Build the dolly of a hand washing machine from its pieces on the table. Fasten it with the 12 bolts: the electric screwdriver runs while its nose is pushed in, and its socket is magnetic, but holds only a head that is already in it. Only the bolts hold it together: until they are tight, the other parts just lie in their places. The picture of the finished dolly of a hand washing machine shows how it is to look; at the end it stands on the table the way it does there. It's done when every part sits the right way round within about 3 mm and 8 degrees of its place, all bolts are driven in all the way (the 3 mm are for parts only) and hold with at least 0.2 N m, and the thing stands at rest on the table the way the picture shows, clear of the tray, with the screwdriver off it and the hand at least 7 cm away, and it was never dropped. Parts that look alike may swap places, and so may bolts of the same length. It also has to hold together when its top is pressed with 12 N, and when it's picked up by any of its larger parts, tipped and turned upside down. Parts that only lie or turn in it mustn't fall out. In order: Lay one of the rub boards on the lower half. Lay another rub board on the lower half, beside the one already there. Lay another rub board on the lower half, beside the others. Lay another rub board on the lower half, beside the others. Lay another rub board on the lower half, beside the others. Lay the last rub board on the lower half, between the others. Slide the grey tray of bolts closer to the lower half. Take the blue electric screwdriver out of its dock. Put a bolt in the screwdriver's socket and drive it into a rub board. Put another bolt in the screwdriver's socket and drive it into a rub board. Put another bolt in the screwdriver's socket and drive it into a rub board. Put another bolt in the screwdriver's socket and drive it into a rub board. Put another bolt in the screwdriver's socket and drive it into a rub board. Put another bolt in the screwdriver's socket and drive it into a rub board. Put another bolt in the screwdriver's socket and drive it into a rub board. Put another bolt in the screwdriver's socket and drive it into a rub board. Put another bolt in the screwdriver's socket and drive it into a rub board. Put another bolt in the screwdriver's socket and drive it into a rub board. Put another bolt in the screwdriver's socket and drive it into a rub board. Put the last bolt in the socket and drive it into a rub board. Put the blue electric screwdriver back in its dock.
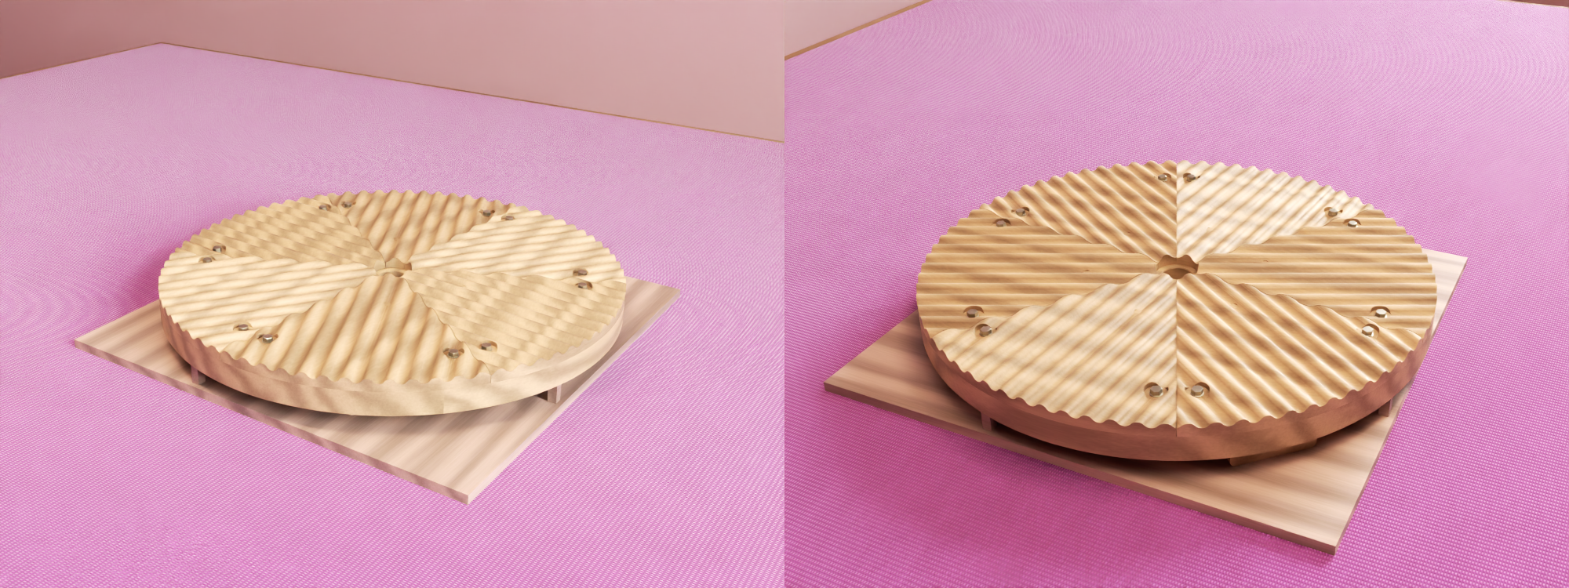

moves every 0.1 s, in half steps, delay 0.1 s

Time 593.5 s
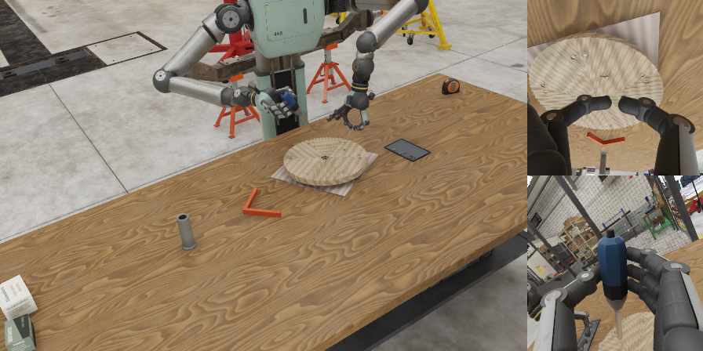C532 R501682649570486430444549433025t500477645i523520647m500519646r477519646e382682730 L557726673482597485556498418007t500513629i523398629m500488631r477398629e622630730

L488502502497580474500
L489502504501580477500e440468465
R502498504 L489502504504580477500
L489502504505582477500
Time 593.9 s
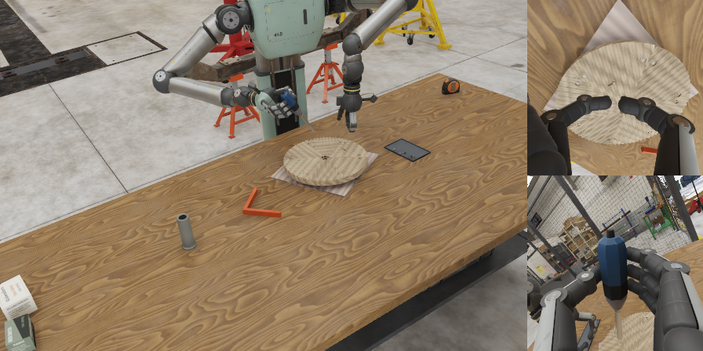C532 R501682649570486430444549433025t500477645i523520647m500519646r477519646e382682730 L554727673493599491498491400007t500513629i523398629m500488631r477398629e611623722

L489502504509580479500
L490502503510578481500
L490506503511576483500
L488518502511562487500
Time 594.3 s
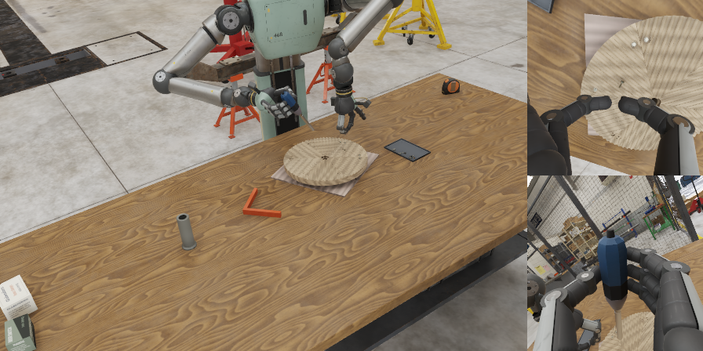C532 R501682649570486430444549433025t500477645i523520647m500519646r477519646e382682730 L552728674506600497440502420007t500513629i523398629m500488631r477398629e597618716

L488532502509546491500
L489542501504526495500
L491546500502510499500
L494538501e480524488
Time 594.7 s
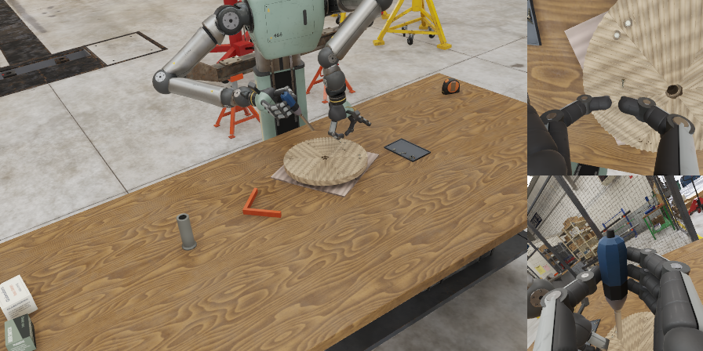C532 R501682649570486430444549433025t500477645i523520647m500519646r477519646e382683730 L549735674513599501416511447007t500513629i523398629m500488631r477398629e587620712

L496528502
L498512501
hold
L501498502
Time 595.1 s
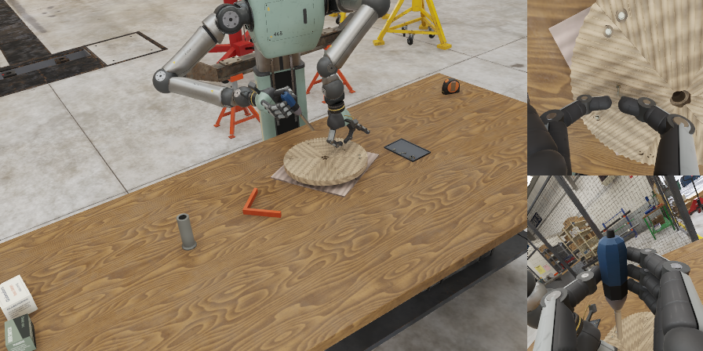C532 R501682649570486430444549433025t500477645i523520647m500519646r477519646e382682730 L548741673513599501416512447007t500513629i523398629m500488631r477398629e584624710

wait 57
Ri500483494
hold
hold
hold
hold
hold
Rr500481493
hold
hold
hold
hold
hold
hold
hold
hold
hold
hold
hold
hold
hold
hold
hold
hold
hold
hold
hold
L501502502500498500500
L499510503500496500500
L500516504500494500500
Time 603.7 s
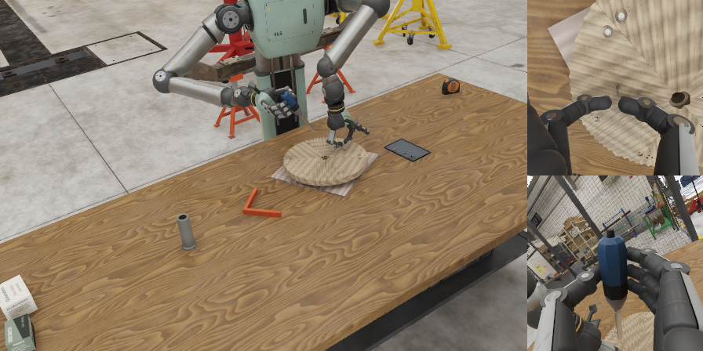C532 R501682649570486430444549433025t500477645i523520647m500519646r477519646e382682730 L548742673513599501416512446007t500513629i523398629m500488631r477398629e584624710

L500516504497494499500
L499514503497496499500
L499512503500498500500
L501508502
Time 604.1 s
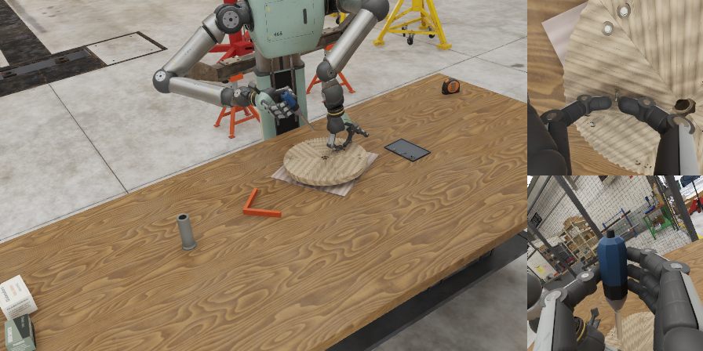C532 R501682649570486430444549433025t500477645i523520647m500519646r477519646e382682730 L548746673514599501419512443007t500513629i523398629m500488631r477398629e584627710

L501506502
hold
L502502504
Lt500498501m500502500
Lt500496501m500505500
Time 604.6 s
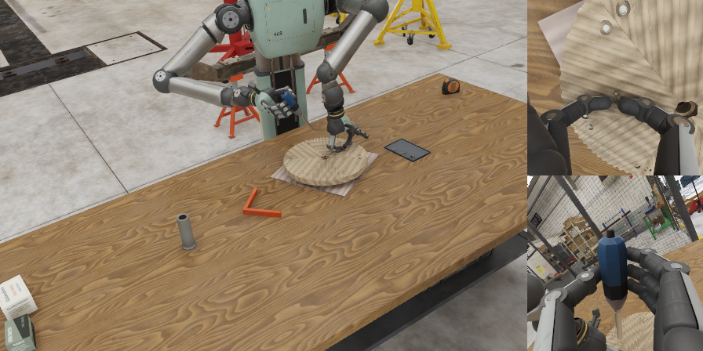C532 R501682649570486430444549433025t500477645i523520647m500519646r477519646e382682730 L548747673513599501419512443006t500512628i523398629m500488631r477398629e583628709

L502502504t500496501
Lt500496501m500505500
Lt500497501m500504500
Lt500502500m500501499
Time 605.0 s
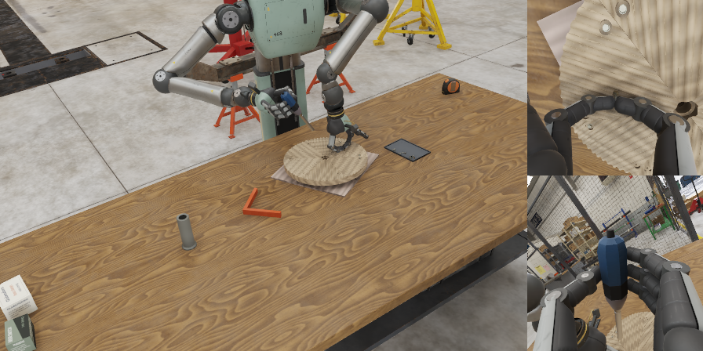C532 R501682649570486430444549433025t500477645i523520647m500519646r477519646e382682730 L548747673513599501419512443000t500508628i523398629m500493631r477398629e583628709

Lt500499499i500502502m500506496r500502502
L502496504i500504504r500505505
L502490504t500497499i500505505m500507496r500506505
L501484502i500506505
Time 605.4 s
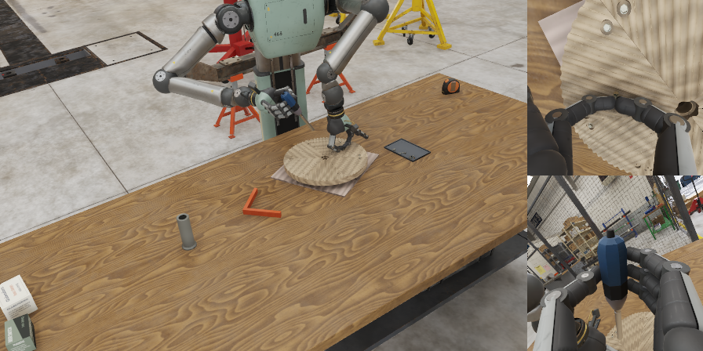C532 R501682649570486430444549433025t500477645i523520647m500519646r477519646e382682730 L548746673513599501419512443000t500509628i523400631m500494631r477400631e583628709

L501478502t500496498m500508496r500503503
L501472502i500504503m500508495r500501501
L504470503t500495497i500504503m500509494
L504480503t500494497i500505504m500510494r500502501
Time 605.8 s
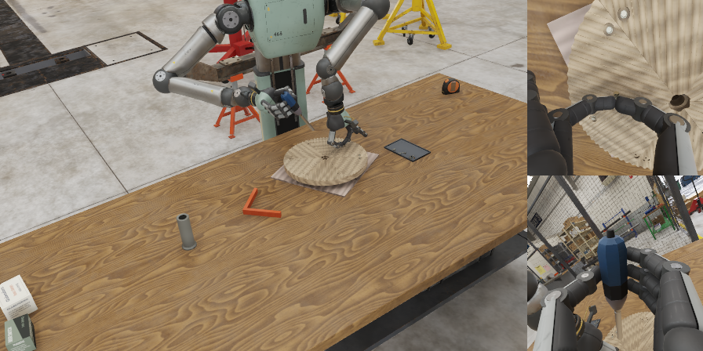C532 R501682649570486430444549433025t500477645i523520647m500519646r477519646e382682730 L548742673513599501419512443000t500509628i523405636m500494631r477406636e584625710

Li500505503m500511493r500503502
Lt500493496
Li500502501m500512492r500505503
Li500505503r500506504
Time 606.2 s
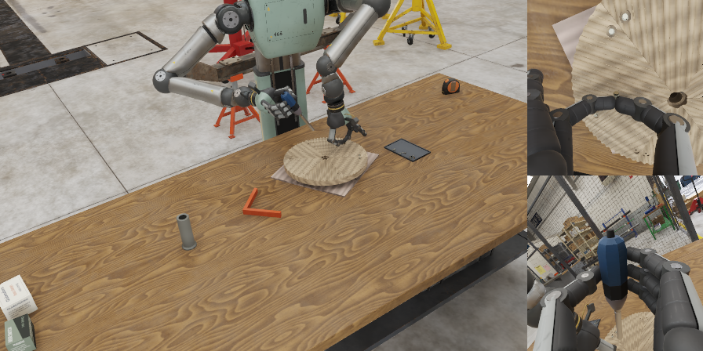C532 R501682649570486430444549433025t500477645i523520647m500519646r477519646e382682730 L548740673513599501419512443000t500508628i523411640m500494631r477409638e585624710

Li500507504
Li500506503r500505503
Li500504502r500502501
Li500503502
Li500504502r500501501
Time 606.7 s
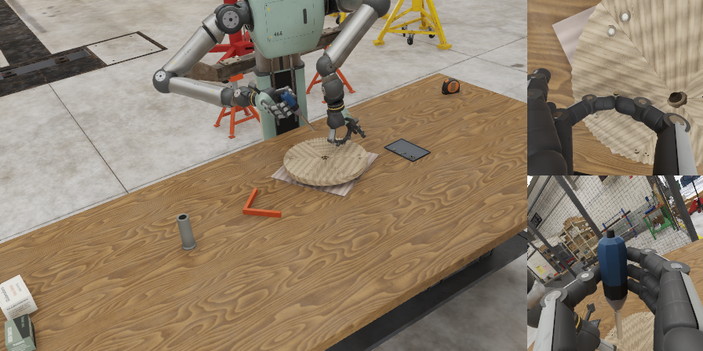C532 R501682649570486430444549433025t500477645i523520647m500519646r477519646e382682730 L548740673513599501419512443000t500509628i523418643m500494631r477416642e585624710

Li500503501r500502501
Li500501500r500501500
Li500501500r500499499
Lr500501500
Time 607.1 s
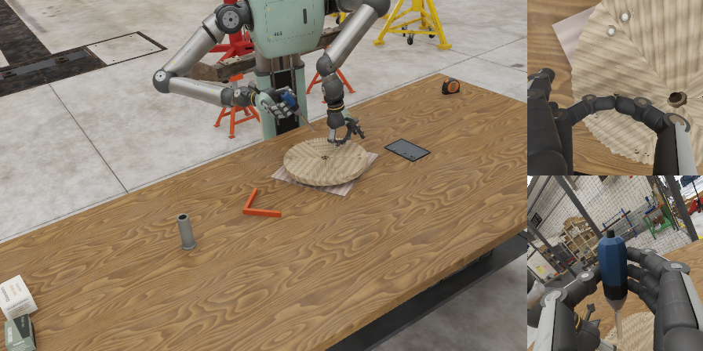C532 R501682649570486430444549433025t500477645i523520647m500519646r477519646e382682730 L548740673513599501419512443000t500509628i523421645m500494631r477417643e585624710

Lr500503501
hold
Lr500503501
Lr500503501
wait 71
L502496504
L505484504
L510468506498498501500
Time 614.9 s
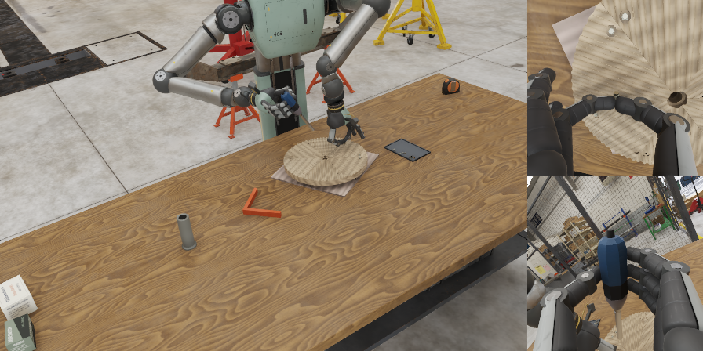C532 R501682649570486430444549433025t500477645i523520647m500519646r477519646e382682730 L548740673514599501419512443000t500509628i523422645m500494631r477422645e585624710

L517448507497486504500
L524438507494470506500
L523452505490446510500
L521480505488428516500
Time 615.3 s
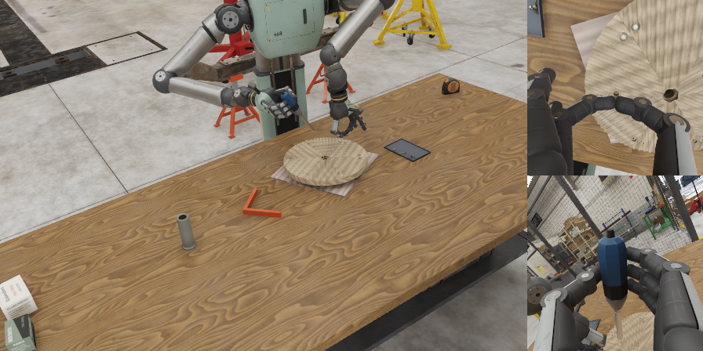C532 R501682649570486430444549433025t500477645i523520647m500519646r477519646e382682730 L551730674511599500425508434000t500509628i523422645m500494631r477422645e592618714

L517494502488418520500
L514498501488416520500e560522526
Rr500481492 L514498501493416520500
L513496502495418523500t500493495
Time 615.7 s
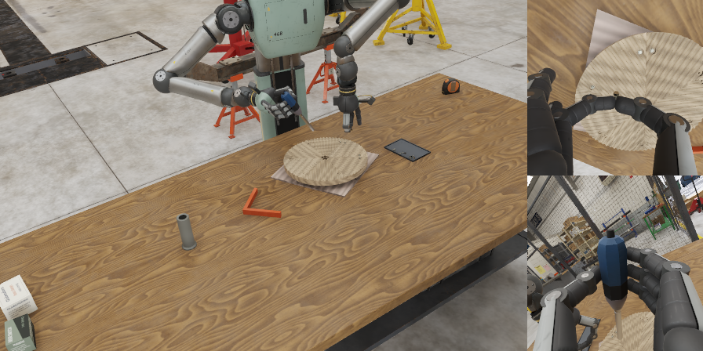C532 R501682649570486430444549433025t500477645i523520647m500519646r477519646e382682730 L555728674500600494474494404000t500508628i523422645m500494631r477422645e606621719

L513498502497420524500
L517498502500418525500
L515498503504418528500
L514498501505420529500e549530539
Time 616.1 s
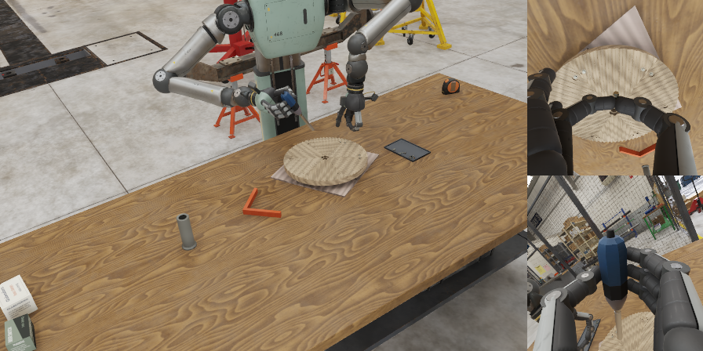C532 R501682649570486430444549433025t500477645i523520647m500519646r477519646e382682730 L557727674488599488536493407000t500508628i523422645m500494631r477422645e618627727

L514498501507420530500
L515498503510420531500
L515500503513422532500
L514498501514424534500e534530541
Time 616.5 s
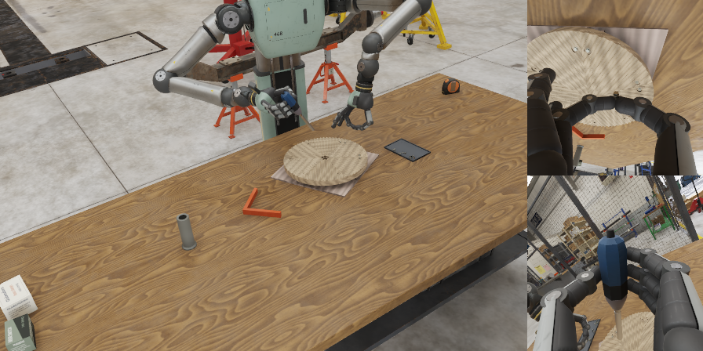C532 R501682649570486430444549433025t500477645i523520647m500519646r477519646e382682730 L560727674475595482583511445000t500508628i523422645m500494631r477422645e628635736

Re501500493 L514498501516424534500
L514498501519424535500e528528539
L514502504525426537500
R501492502 L513494500523428538500
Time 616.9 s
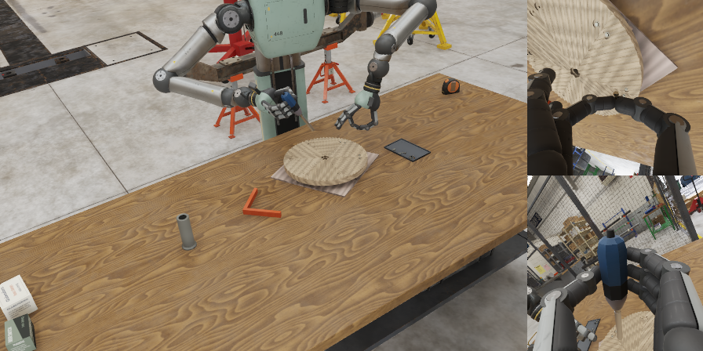C532 R502682649570486430444549434025t500477645i523520647m500519646r477519646e382682730 L563728674464590476593538502000t500508628i523422645m500494631r477422645e636642745

R512498505 L513500502526430538500
R526502511 L513500502528430539500
R543506513 L514498501531432540500
R556508515 L514498501535432543500e514520534
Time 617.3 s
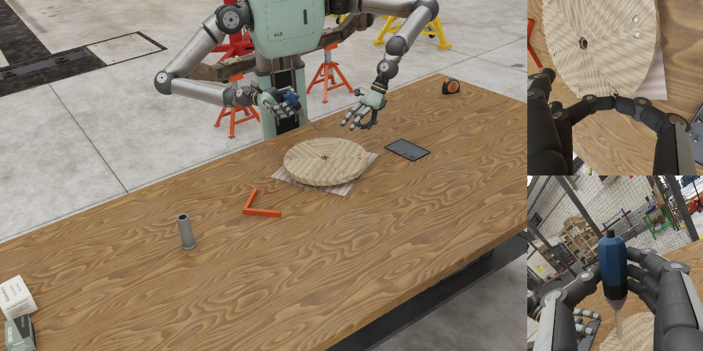C532 R504682649570486430444549433025t500477645i523520647m500519646r477519646e384684729 L566727673453583471563555555000t500508628i523422645m500494631r477422645e640648754

R562510518 L514498501536434544500
R563510520 L514500501536438544500
R563508520499500498500 L513500502537440543500
R563508520e561544494 L510498501541442546500
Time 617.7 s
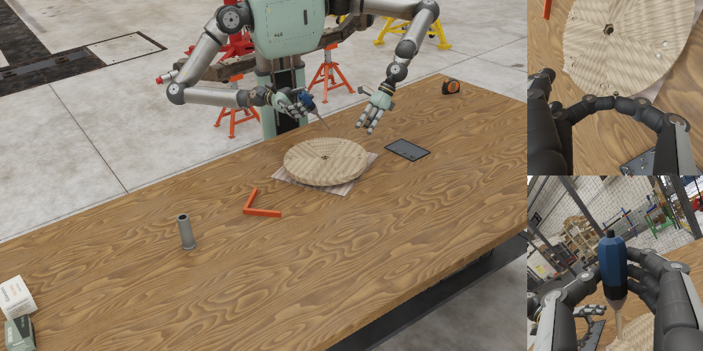C532 R517685653570486430444549433025t500477645i523520647m500519646r477519646e395696728 L568727673443575466509547588000t500508628i523422645m500494631r477422645e643652762

R562508518 L504498498544442547500
R557508517 L493500495542448543500
R544508514 L462500489532462533500
R526502511 L437498484518478520500e484520470
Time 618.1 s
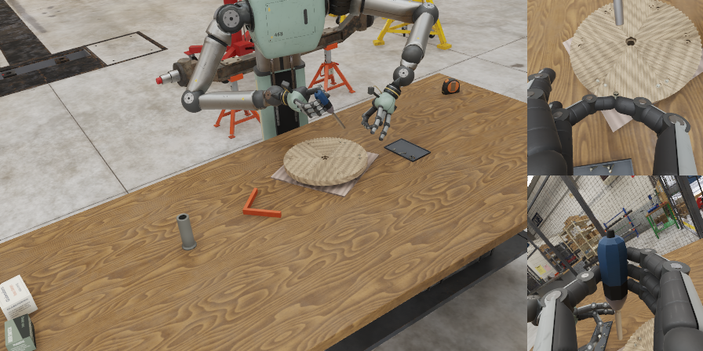C532 R531687656570485430444549433025t500477645i523520647m500519646r477519646e408706728 L569727672435565462459512591000t500508628i523422645m500494631r477422645e644657767

R510500506 L438498486t500493496
R502500504 L456498490501498502500
R499498503 L480498497
L494498501
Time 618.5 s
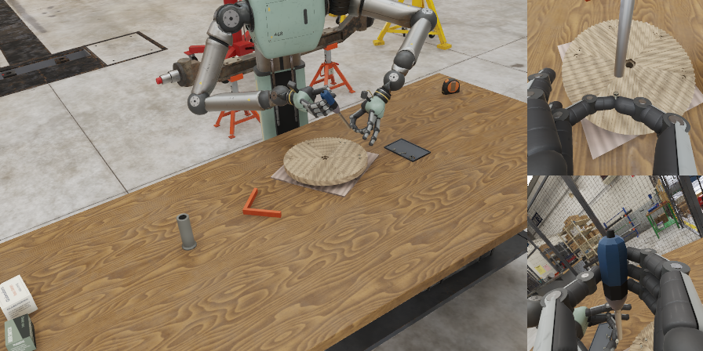C532 R535688657570485430444549434025t500477645i523520647m500519646r477519646e412708728 L558727669432563461450500587000t500508628i523422645m500494631r477422645e641661762

hold
hold
hold
hold
hold
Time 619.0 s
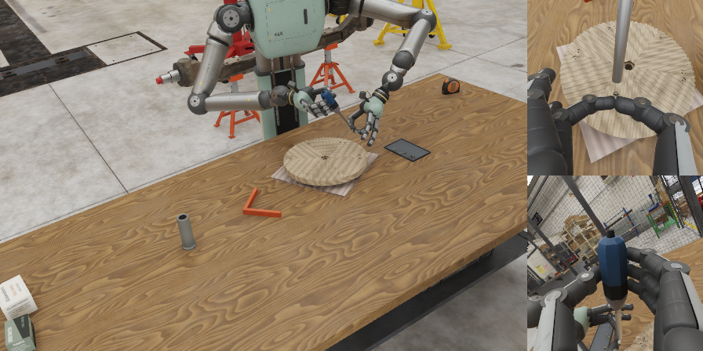C532 R535688657570485430444549433025t500477645i523520647m500519646r477519646e412708728 L557727669432563461450500587000t500508628i523422645m500494631r477422645e641661762

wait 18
Lm500513492
hold
hold
hold
hold
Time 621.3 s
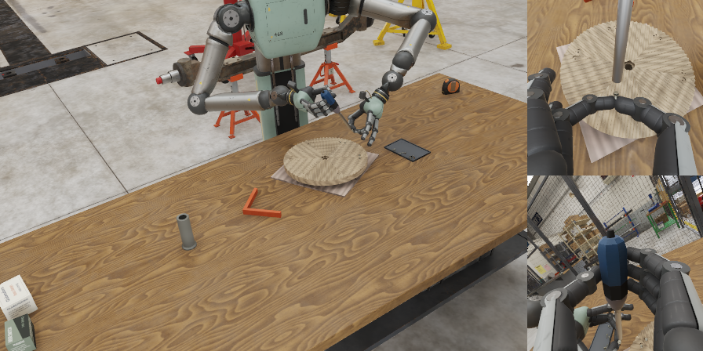C532 R535688657570485430444549433025t500477645i523520647m500519646r477519646e412708728 L557727669432563461450500587000t500508628i523422645m500494631r477422645e641661762

hold
hold
hold
hold
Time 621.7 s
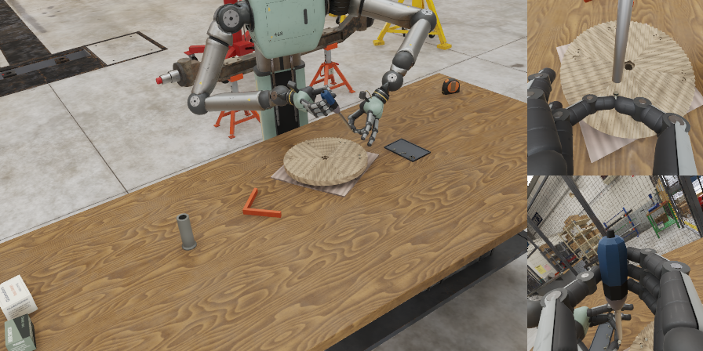C532 R535688657570485430444549433025t500477645i523520647m500519646r477519646e412708728 L557727669432563461450500587000t500508628i523422645m500494631r477422645e641661762

Lm500513491
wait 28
Lm500514490
hold
hold
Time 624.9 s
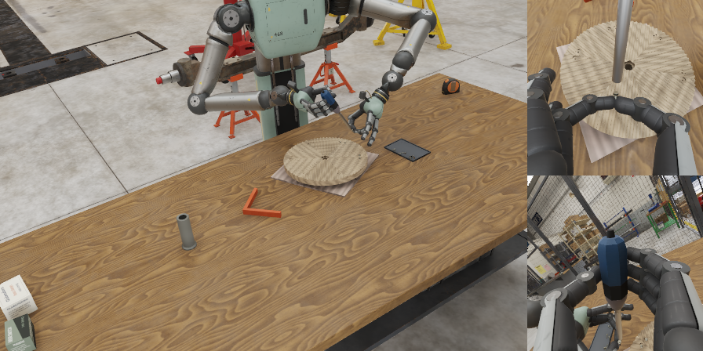C532 R535688657570485430444549433025t500477645i523520647m500519646r477519646e412708728 L557727669432563461450500587000t500508628i523422645m500494631r477422645e641661762

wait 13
Lt500493497
hold
hold
Lt500493496
